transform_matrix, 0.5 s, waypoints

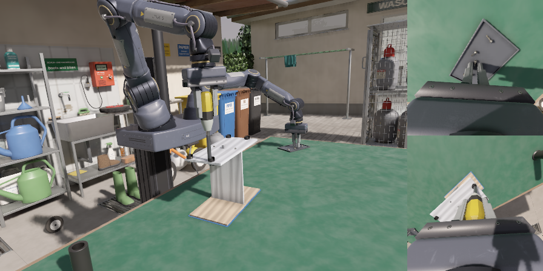R 489 -338 333, 0 0 -100, -49 -87 0, 33. L 448 508 18, 0 3 -100, -100 -6 0, 10. Base. Camera 929 -908 436, -61 76 -23, 79 61 -7
right matrix: 0.869 -0.494 -0.004 0.489 -0.494 -0.869 -0.001 -0.338 -0.003 0.003 -1.000 0.333; gripper: 0.033
left matrix: 0.056 -0.998 0.001 0.448 -0.998 -0.056 0.033 0.508 -0.033 -0.003 -0.999 0.018; gripper: 0.010
base: 0.000 0.000 0.000

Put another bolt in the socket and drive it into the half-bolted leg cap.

right matrix: 0.876 -0.482 -0.005 0.490 -0.482 -0.876 -0.003 -0.338 -0.003 0.005 -1.000 0.333; gripper: 0.000
left matrix: 0.056 -0.998 0.002 0.448 -0.998 -0.056 0.034 0.508 -0.034 -0.004 -0.999 0.013; gripper: 0.000
